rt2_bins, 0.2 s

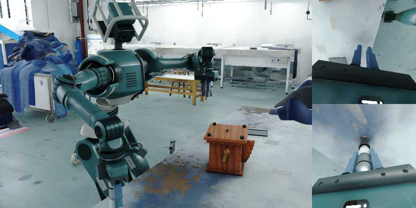R 407 -662 149, 3 3 -100, 77 -64 0, 31. L 400 221 272, 0 -1 -100, -98 17 0, 14. Base. Camera 863 -1357 623, -41 88 -24, 91 42 -2

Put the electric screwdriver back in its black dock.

0 128 128 127 128 128 128 125 128 128 128 128 128 128 223 128 128 128
